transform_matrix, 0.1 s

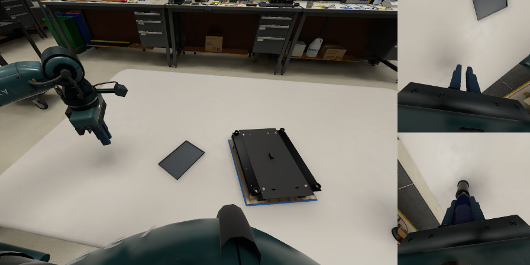R 311 -494 913, 0 1 -100, 100 -9 -1, 29. L 379 332 912, 1 0 -100, -91 -42 -1, 12. Base. Head 10 45. Camera 109 14 1257, 70 12 -71, 17 -98 0
right matrix: 0.088 0.996 -0.005 0.311 0.996 -0.088 0.006 -0.494 0.005 -0.005 -1.000 0.913; gripper: 0.029
left matrix: 0.422 -0.906 0.006 0.379 -0.906 -0.422 0.001 0.332 0.001 -0.006 -1.000 0.912; gripper: 0.012
base: 0.000 0.000 0.000
head: 0.174 0.787

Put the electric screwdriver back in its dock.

right matrix: 0.088 0.996 -0.005 0.310 0.996 -0.088 0.006 -0.494 0.005 -0.005 -1.000 0.910; gripper: 0.000
left matrix: 0.422 -0.907 0.006 0.379 -0.907 -0.422 0.001 0.332 0.002 -0.006 -1.000 0.912
head: 0.173 0.788
